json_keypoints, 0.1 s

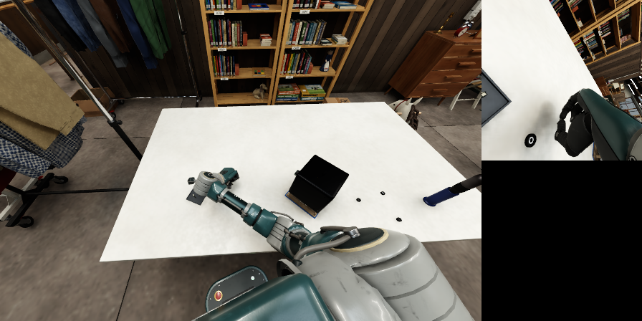R 501 -140 26, -15 -34 -93, 79 -61 9, 0, tips 17 37 105, 19 53 108, 7 45 62, -10 43 56, -22 42 51. Base. Head -22 52. Camera 123 -30 714, 57 -23 -79, -38 -93 0
{"arm": {"points": [520.0, -99.2, 137.2, 493.5, -134.2, 25.1, 509.3, -146.4, 27.0], "thumb": [17.2, 37.4, 105.5], "index": [18.9, 53.3, 107.7], "middle": [6.6, 44.8, 62.5], "ring": [-10.1, 43.2, 55.8], "little": [-21.8, 41.5, 51.0]}, "base": [0.0, 0.0, 0.000], "head": [-0.386, 0.909]}

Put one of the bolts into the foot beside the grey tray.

{"arm": {"points": [510.5, -102.8, 148.5, 491.3, -134.2, 33.8, 508.3, -144.7, 35.6], "thumb": [18.1, 39.8, 104.4], "index": [19.7, 50.7, 106.4], "middle": [6.6, 44.8, 65.0], "ring": [-10.1, 42.7, 57.3], "little": [-21.3, 41.0, 52.5]}, "head": [-0.388, 0.909]}
